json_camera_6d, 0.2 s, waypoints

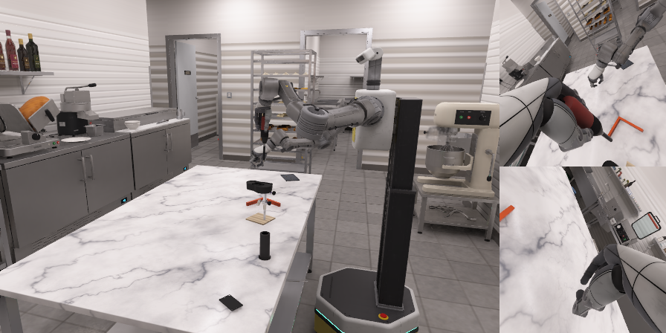R 38 0 2103, -25 84 49, -91 -3 -41, 3, tips 17 37 122, 19 65 124, 7 47 80, -11 44 71. L 72 -181 1670, 1 96 28, 25 27 -93, 28, tips 16 -32 133, 25 -77 135, 7 -75 135, -11 -72 131. Base. Camera 1424, 0 -97 -24
{"right": {"position": [0.038, 0.000, 2.103], "rotation": [0.326, 0.547, -0.772, -0.913, -0.031, -0.407], "gripper": 0.003, "thumb": [0.017, 0.037, 0.122], "index": [0.019, 0.065, 0.124], "middle": [0.007, 0.047, 0.080], "ring": [-0.011, 0.044, 0.071]}, "left": {"position": [0.072, -0.181, 1.670], "rotation": [0.967, -0.079, 0.241, 0.253, 0.272, -0.928], "gripper": 0.028, "thumb": [0.016, -0.032, 0.133], "index": [0.025, -0.077, 0.135], "middle": [0.007, -0.075, 0.135], "ring": [-0.011, -0.072, 0.131]}, "base": [0.000, 0.000, 0.000]}

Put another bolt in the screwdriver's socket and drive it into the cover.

{"right": {"position": [0.055, -0.012, 2.147], "rotation": [0.288, 0.355, -0.889, -0.953, 0.020, -0.301], "gripper": 0.003, "thumb": [0.017, 0.037, 0.122], "index": [0.018, 0.065, 0.124], "middle": [0.007, 0.047, 0.080], "ring": [-0.011, 0.044, 0.071]}, "left": {"position": [0.084, -0.169, 1.620], "rotation": [0.969, -0.081, 0.233, 0.246, 0.265, -0.932], "gripper": 0.014, "thumb": [0.011, -0.070, 0.116], "index": [0.022, -0.048, 0.125], "middle": [0.007, -0.063, 0.130], "ring": [-0.011, -0.072, 0.131]}, "base": [0.000, 0.000, 0.000]}
